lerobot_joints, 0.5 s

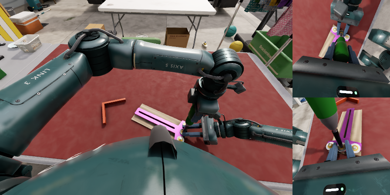R joints 57 64 -106 102 -18 31 -120, 349 -148 800, 8 89 -46, 100 -9 0, 25. L joints 88 -10 -92 85 -92 89 0, 347 -143 949, 1 0 -100, -100 8 -1, 37. Torso joints 402. Base. Camera 104 8 1324, 63 6 -78, 10 -100 0
{"right_j1.pos": 57.5, "right_j2.pos": 64.0, "right_j3.pos": -105.6, "right_j4.pos": 102.5, "right_j5.pos": -17.5, "right_j6.pos": 30.6, "right_j7.pos": -120.5, "right_grip.pos": 22, "left_j1.pos": 88.1, "left_j2.pos": -9.7, "left_j3.pos": -91.8, "left_j4.pos": 85.2, "left_j5.pos": -91.7, "left_j6.pos": 88.8, "left_j7.pos": 0.2, "left_grip.pos": 34, "t1.pos": 401.5, "forward.pos": 0.0, "left.pos": 0.0, "turn_left.pos": 0.0}

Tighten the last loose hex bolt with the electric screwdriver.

{"right_j1.pos": 57.6, "right_j2.pos": 63.8, "right_j3.pos": -106.1, "right_j4.pos": 102.2, "right_j5.pos": -18.0, "right_j6.pos": 30.2, "right_j7.pos": -120.1, "right_grip.pos": 22, "left_j1.pos": 87.7, "left_j2.pos": -9.9, "left_j3.pos": -92.2, "left_j4.pos": 84.3, "left_j5.pos": -91.6, "left_j6.pos": 88.7, "left_j7.pos": -0.6, "left_grip.pos": 13, "t1.pos": 400.9, "forward.pos": 0.0, "left.pos": -0.1, "turn_left.pos": 0.0}
